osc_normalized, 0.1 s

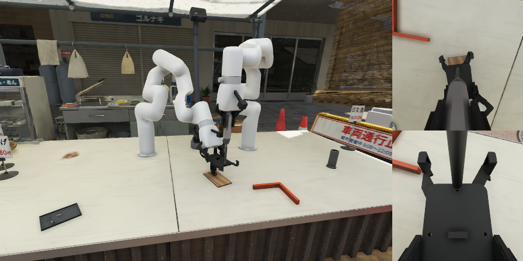R 394 5 106, 56 17 -81, 30 -95 1, 75. L 465 29 298, 0 -1 -100, 17 -98 1, 30. Camera 1206 -245 491, -94 18 -29, 18 98 2

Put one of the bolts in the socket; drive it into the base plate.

[0.000, 0.000, 0.000, 0.000, 0.000, 0.000, -0.48, -0.001, -0.001, -0.008, 0.000, 0.000, 0.000, 1.00]
